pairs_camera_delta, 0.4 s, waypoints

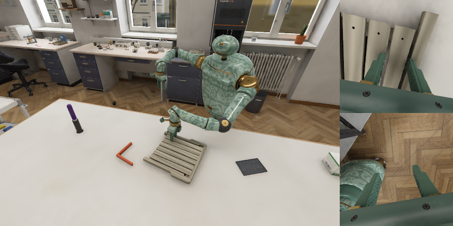R -80 -234 1476, 0 81 58, -62 -46 64, 58. L 25 167 1107, -4 80 59, 48 -51 72, 41. Base. Camera 823, 0 -81 -58

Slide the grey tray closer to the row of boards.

R: position x=+0 y=+0 z=+0 | L: position x=+1 y=-3 z=-1 rotation rx=+0.0 ry=+0.0 rz=+0.1
